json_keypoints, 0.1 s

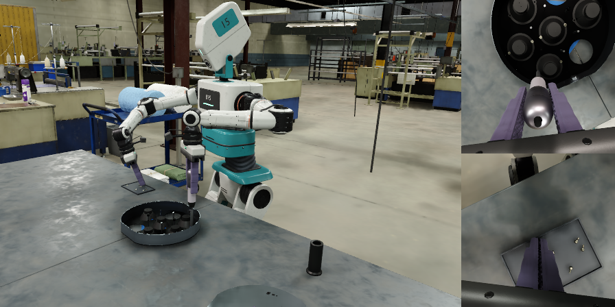R 428 -146 778, -32 11 -94, 31 95 0, 2. L 402 376 926, 1 0 -100, -10 -100 0, 36. Base. Camera 931 1531 1409, -49 -83 -27, -86 50 3
{"right": {"points": [466.6, -159.4, 891.2, 424.6, -157.0, 778.3, 431.4, -135.9, 778.4]}, "left": {"points": [401.6, 375.6, 1045.5, 399.7, 347.9, 925.5, 405.2, 403.3, 925.5]}, "base": [0.0, 0.0, 0.000]}

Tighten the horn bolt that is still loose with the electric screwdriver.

{"right": {"points": [466.5, -159.6, 889.2, 424.1, -158.5, 776.3, 431.7, -134.9, 776.4]}, "left": {"points": [401.8, 374.4, 1065.6, 401.9, 363.5, 945.7, 403.9, 383.8, 945.6]}, "base": [-0.1, 0.1, 0.001]}
